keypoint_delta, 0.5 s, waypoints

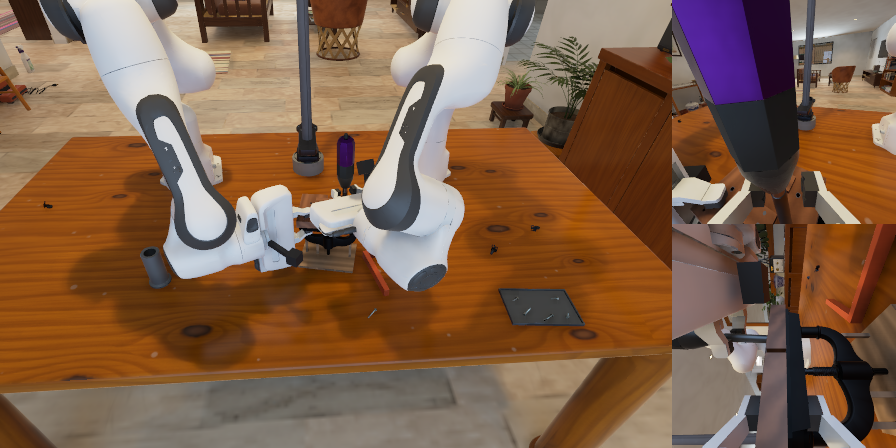R -59 537 671, 89 0 46, 0 100 0, 34. L 26 468 684, -44 3 90, 90 6 44, 28. Camera 669, 1 63 78, 100 -1 0

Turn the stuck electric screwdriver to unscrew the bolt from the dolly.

R498500501500534498501467498 L501500500499499501499499501
